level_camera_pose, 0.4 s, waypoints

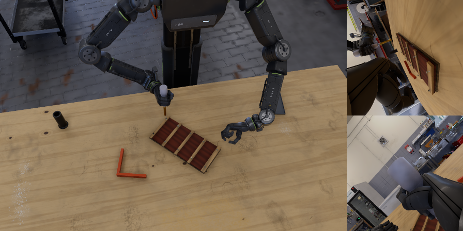R 16 991 737, 94 -7 -34, -34 -13 -93, 0, tips 29 54 87, 17 31 60, 4 30 60, -7 25 56, -18 24 55. L 243 1107 586, -50 42 -76, 81 -6 -58, 4, tips 15 -27 90, 15 -52 92, 5 -36 62, -9 -34 56, -18 -33 50. Base. Camera 1200, 1 84 55, 100 -1 0
R504748434594493466466487407000t500500500i500500500m500500500r500500500l500500500 L561777396450542424581494442004t500500500i500500500m500500500r500500500l500500500 B500500500

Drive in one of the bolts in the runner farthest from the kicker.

R505748434594494466466487407000t498510494i501508482m501507483r499511485l500509483 L562777396450542424582494442005
